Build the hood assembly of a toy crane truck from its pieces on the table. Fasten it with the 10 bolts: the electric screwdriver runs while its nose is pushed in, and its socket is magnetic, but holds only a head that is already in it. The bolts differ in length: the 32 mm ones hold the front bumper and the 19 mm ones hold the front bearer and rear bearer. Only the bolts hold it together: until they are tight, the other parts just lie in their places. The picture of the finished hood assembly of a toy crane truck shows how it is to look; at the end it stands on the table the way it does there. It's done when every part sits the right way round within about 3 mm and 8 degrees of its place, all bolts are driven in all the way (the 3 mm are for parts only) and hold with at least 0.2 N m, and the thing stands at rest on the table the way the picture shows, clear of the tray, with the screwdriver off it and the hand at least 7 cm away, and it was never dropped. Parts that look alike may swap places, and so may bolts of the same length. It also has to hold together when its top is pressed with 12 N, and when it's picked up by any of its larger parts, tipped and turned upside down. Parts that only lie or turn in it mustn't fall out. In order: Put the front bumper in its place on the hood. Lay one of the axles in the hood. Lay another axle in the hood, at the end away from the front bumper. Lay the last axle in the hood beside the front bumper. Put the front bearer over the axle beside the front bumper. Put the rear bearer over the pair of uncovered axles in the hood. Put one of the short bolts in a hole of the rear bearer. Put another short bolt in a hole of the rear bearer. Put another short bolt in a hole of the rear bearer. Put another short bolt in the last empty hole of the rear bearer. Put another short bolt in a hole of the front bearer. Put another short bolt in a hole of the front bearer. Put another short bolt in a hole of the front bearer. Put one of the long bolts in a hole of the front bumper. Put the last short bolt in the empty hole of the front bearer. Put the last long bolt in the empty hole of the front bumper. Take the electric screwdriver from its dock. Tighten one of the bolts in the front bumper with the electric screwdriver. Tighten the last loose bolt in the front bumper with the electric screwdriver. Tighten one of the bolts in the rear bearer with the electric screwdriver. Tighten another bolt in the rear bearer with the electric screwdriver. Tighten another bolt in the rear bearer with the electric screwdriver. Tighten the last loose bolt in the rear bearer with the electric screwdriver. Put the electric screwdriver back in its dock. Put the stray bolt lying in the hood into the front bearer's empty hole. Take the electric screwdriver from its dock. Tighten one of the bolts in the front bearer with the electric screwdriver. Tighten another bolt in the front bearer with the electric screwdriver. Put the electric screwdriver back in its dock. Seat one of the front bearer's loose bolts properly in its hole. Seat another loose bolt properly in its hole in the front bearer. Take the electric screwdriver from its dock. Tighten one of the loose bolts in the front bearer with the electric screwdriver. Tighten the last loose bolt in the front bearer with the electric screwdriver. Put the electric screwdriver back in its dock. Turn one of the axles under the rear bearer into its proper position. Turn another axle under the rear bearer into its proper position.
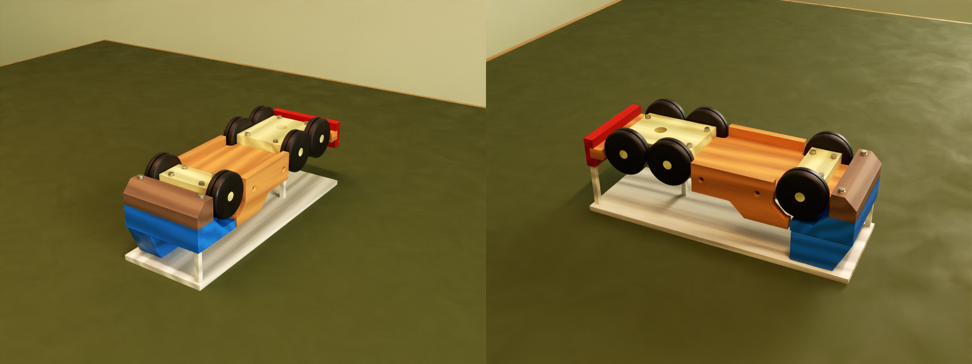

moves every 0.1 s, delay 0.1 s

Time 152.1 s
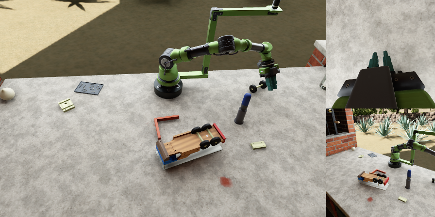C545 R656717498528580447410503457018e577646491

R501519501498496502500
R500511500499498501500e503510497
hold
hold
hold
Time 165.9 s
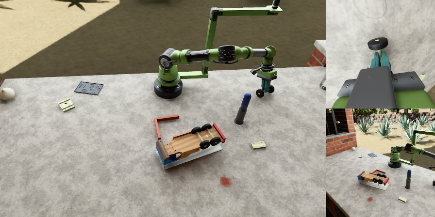C545 R650722505515595473546469417009e575647485

R494466480500504502500
R491463474500506503500e487483493
R489462470500506503500
R488463467500507503500
R486464465500508503500
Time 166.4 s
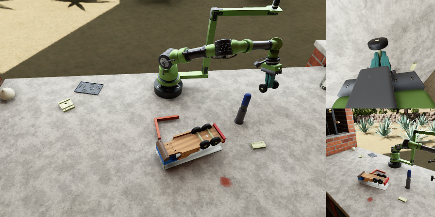C545 R645702492509596472540471413009e567636482

R484467463501508504500
R481470462501508504500
R479473461501509503500e484490491
R477475460501510503500
R476478460501511503500
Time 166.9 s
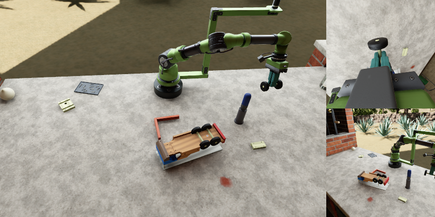C545 R636686472499596474527475407009e558629478

R475479460501511503500
R473481461502511503500
R471482462502511502500
R470484463502511502500
R468485463502512502500e484496490
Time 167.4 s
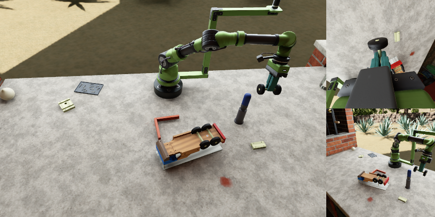C545 R621675451490597478509479403009e549624474

R466487464502513502500
R465488465502513502500
R463489466502513501500
R462491467502513501500
R461493468502513500500
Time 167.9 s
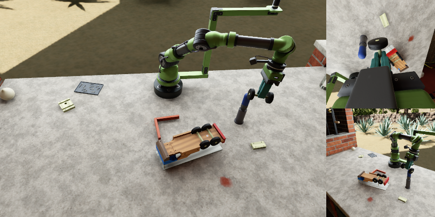C545 R604669434484597485488483402009e542622470

R460495469502514500500e479499490
R459497471502514500500
R457498473502514499500
R456499475502514498500
R455501477502515498500
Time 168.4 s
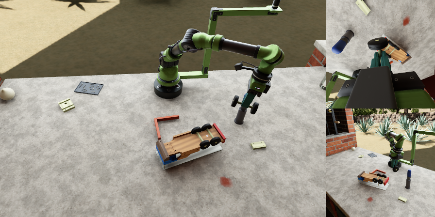C545 R582666418482598493464487408009e530620466

R455503478502515498500e472499494
R454505480501515498500
R454508482501515498500
R454509484500515497500
R453511486500515497500
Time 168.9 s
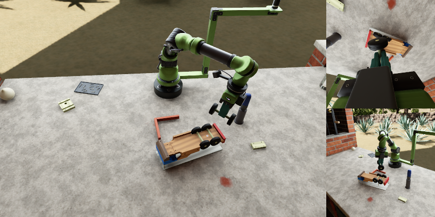C545 R555669406486599501437492423009e511619464

R454514487500515497500e468500501
R455518488499515496500
R455522490499515496500
R457524493499514497500
R459528495499513497500e470504504
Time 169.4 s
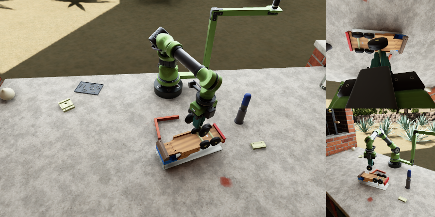C545 R533677400493600503419496441009e498619465

R463531496498512497500
R467534497498511497500
R473533498499509497500
R481530498499506498500
R489524499499504499500
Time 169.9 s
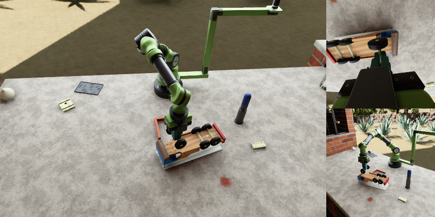C545 R515694398499600501408500460009e484622467

R494517500
R498509500
hold
hold
R500500500
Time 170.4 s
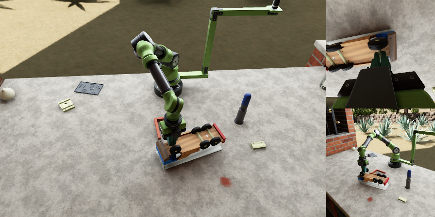C545 R511702398500600501407500463009e481624466

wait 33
R500502499
R500504499
R500504500e496504498
R500504500
R500504500
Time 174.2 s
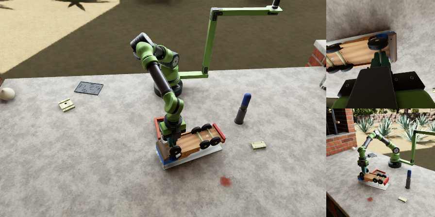C545 R511704397500600501407500463009e480626465

R500504500
R500505500
R500505500
R500505500
R500504500
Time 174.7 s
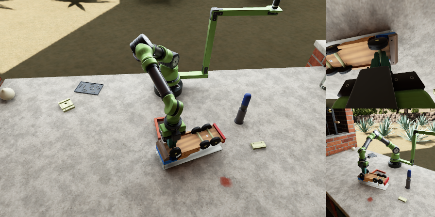C545 R511706397500600501407500463009e480626465

R501504500
R501505500
R500505500
R500505500
R500504500
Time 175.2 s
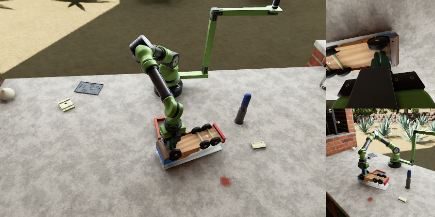C545 R512709397500600501407500463009e479627464

R500504500
hold
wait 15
R500500500500500500514
R500500500500500500508
hold
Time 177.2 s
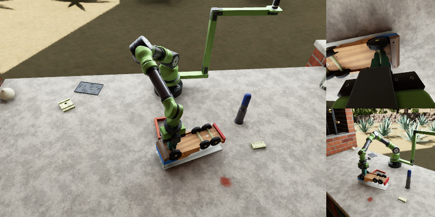C545 R512710397500600501407500463009e479628464

hold
hold
hold
hold
hold
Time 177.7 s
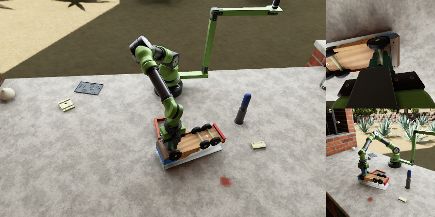C545 R512710397500600501407500463017e479628464

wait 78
R500498500
R500495500
R500488500
R500480500
R505476499500503500500
R515475497501510499500
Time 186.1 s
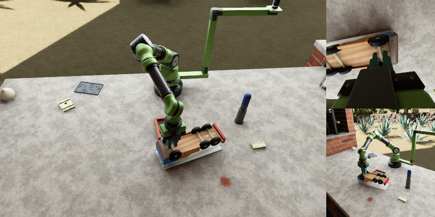C545 R512703397500600501407500464017e481625465

R527479495503518499500
R539485493505525499500e524506484
R548492493505530499533
R551498494505532500500
R551502496504531501500
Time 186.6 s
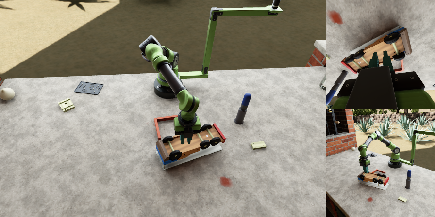C545 R530695394503600507400502505017e495627458

R551504498503530502500
R551506500502529503500e533513487
R551508503502528503500
R551509505501527503500
R549509506500526504500
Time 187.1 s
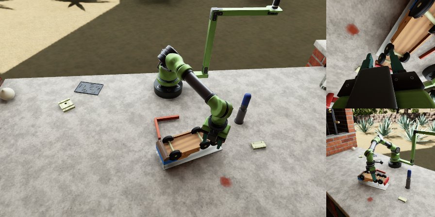C545 R558698394503599511417496556050e514634451

R549510508500525504500
R548511510499524503500
R548512513498523503500e529512500
R547512514497522502500
R546513515497521502500
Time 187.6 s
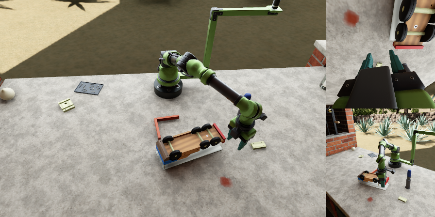C545 R584704400500600509450492586050e532640451

R546514517497520502500
R545515519497518501500
R542516519496516500500
R536516517496514500500
R529516515497512500500
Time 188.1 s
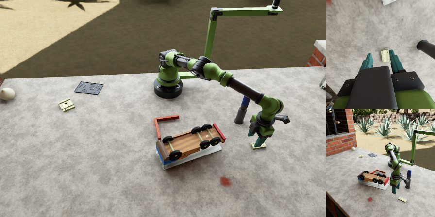C545 R605711408499600504479496598050e545645454

R521513511498508499500
R513509507499505499500
R507505503
R503502501500501500500
hold
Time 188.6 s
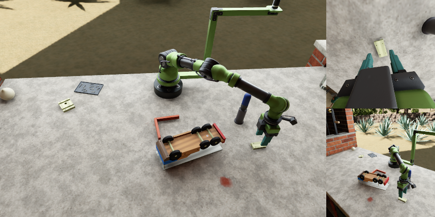C545 R616717414500600501492499600050e552649457

hold
hold
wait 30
R500501500500499500500
R500504501500497500500
R499508501500494500500
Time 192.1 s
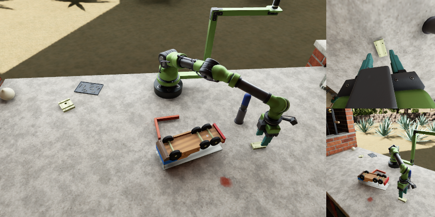C545 R616718414500600501491499600050e552649457

R499514501500492500500
R500520500500492500500
R501522500e499511494
R500520500
R500514501
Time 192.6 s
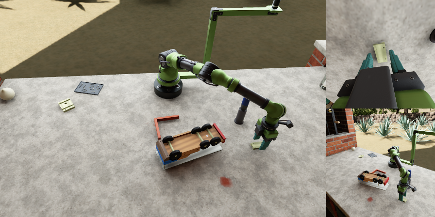C545 R616726414500600501481499598050e552653455

R500508500
R500503500
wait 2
R500500500500500500460
R500500500500500500460
R500500500500500500460
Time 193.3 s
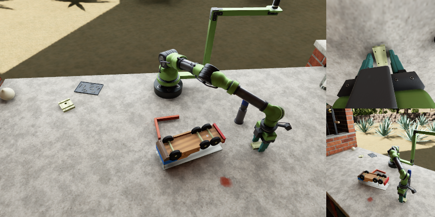C545 R616729414500600501481499598050e552655454

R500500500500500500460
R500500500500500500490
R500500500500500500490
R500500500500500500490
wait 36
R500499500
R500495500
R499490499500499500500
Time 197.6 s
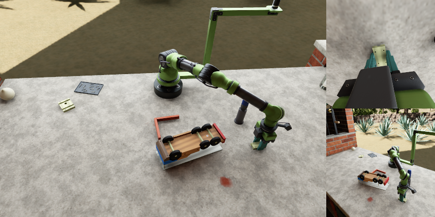C545 R616729414500600501481499598031e552654455

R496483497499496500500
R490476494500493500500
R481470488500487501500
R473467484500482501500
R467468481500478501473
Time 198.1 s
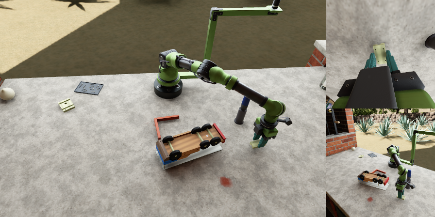C545 R611719411500600500470500595027e548648455

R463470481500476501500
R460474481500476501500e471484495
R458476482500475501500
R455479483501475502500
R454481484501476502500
